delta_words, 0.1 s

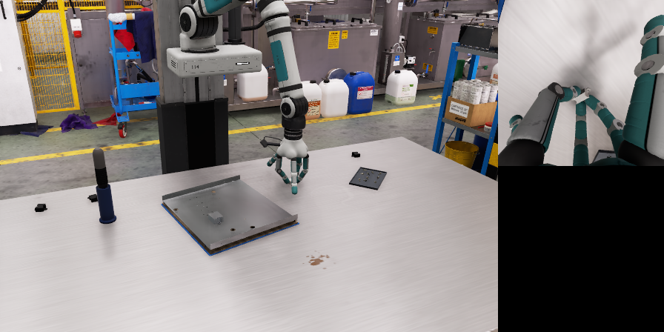R 144 635 1329, 0 100 -1, 95 0 31, 14, tips 0 -15 147, 113 -36 129, 9 12 147, -9 12 147, -109 -36 133. Base. Camera 650, 0 40 91, 100 0 0

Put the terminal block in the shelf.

R left 1 down 3 tipaway 0 close 14t500508496i496501503m497496497r505494497l498500499 B500500500
